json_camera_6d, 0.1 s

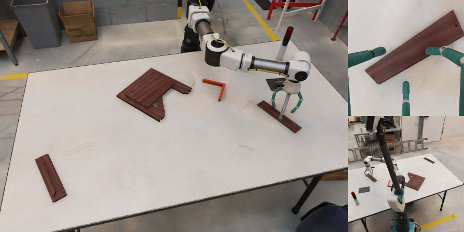R 545 -22 1327, 2 71 71, 45 -64 62, 89, tips 0 -52 200, 44 25 200, -44 25 200. Base. Camera 1783, 1 -66 -76
{"arm": {"position": [0.545, -0.022, 1.327], "rotation": [-0.891, -0.305, 0.336, 0.453, -0.637, 0.624], "gripper": 0.089, "thumb": [0.000, -0.052, 0.200], "index": [0.044, 0.025, 0.200], "middle": [-0.044, 0.025, 0.200]}, "base": [0.000, 0.000, 0.000]}

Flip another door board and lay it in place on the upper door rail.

{"arm": {"position": [0.548, -0.020, 1.322], "rotation": [-0.993, -0.025, 0.116, 0.104, -0.660, 0.744], "gripper": 0.082, "thumb": [0.000, -0.048, 0.200], "index": [0.042, 0.025, 0.200], "middle": [-0.042, 0.024, 0.199]}, "base": [0.000, 0.000, 0.000]}
